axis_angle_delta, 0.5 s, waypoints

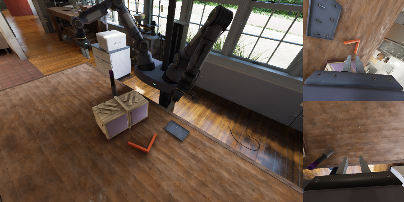R 452 -399 291, 0 0 -100, 0 -100 0, 36. L 392 332 170, 72 -4 -70, 67 32 67, 13. Base. Camera 900 605 725, -59 -47 -65, -65 76 5

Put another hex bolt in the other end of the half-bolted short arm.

right position: 0.0 0.0 0.0
left position: -3.7 4.4 -5.4; rotation: -0.72 -0.16 0.68 37.2
base: 0.0 0.0 0.0
